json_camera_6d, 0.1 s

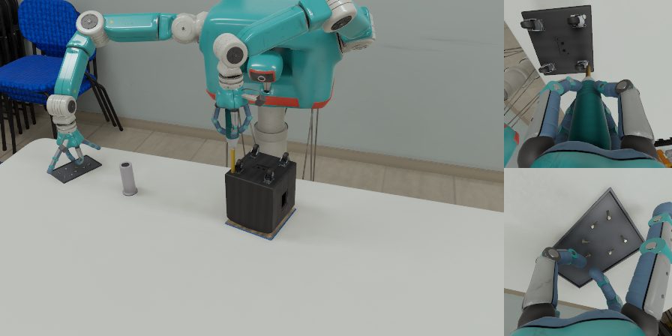R -602 -20 1698, 1 83 55, -77 -35 54, 11, tips 0 -12 111, 96 0 109, 0 12 111, -96 0 109. L -51 -99 1295, 0 84 55, 19 53 -82, 26, tips 0 20 122, 20 0 122, 0 -20 122, -21 0 122. Base. Camera 1693, -1 -84 -55
{"right": {"position": [-0.602, -0.020, 1.698], "rotation": [-0.641, 0.428, -0.637, -0.768, -0.346, 0.539], "gripper": 0.011, "thumb": [0.000, -0.012, 0.111], "index": [0.096, 0.000, 0.109], "middle": [0.000, 0.012, 0.111], "ring": [-0.096, 0.000, 0.109]}, "left": {"position": [-0.051, -0.099, 1.295], "rotation": [0.981, -0.110, 0.160, 0.194, 0.535, -0.823], "gripper": 0.026, "thumb": [0.000, 0.020, 0.122], "index": [0.020, 0.000, 0.122], "middle": [0.000, -0.020, 0.122], "ring": [-0.021, 0.000, 0.122]}, "base": [0.000, 0.000, 0.000]}

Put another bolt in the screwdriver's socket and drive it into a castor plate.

{"right": {"position": [-0.603, -0.019, 1.698], "rotation": [-0.641, 0.429, -0.637, -0.768, -0.346, 0.539], "gripper": 0.012, "thumb": [0.000, -0.013, 0.111], "index": [0.096, 0.000, 0.108], "middle": [0.000, 0.013, 0.111], "ring": [-0.096, 0.000, 0.109]}, "left": {"position": [-0.051, -0.095, 1.299], "rotation": [0.981, -0.112, 0.157, 0.193, 0.537, -0.821], "gripper": 0.011, "thumb": [0.000, -0.010, 0.102], "index": [-0.022, 0.006, 0.085], "middle": [0.000, 0.018, 0.092], "ring": [0.020, 0.006, 0.086]}, "base": [0.000, 0.000, 0.000]}
